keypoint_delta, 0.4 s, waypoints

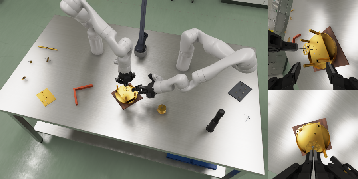R -63 1089 775, 0 100 0, 94 0 33, 2. L 10 1126 739, -76 60 24, 64 74 18, 60. Camera 1235, -1 83 56, 100 1 0

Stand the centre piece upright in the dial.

R499514500505501502496500499
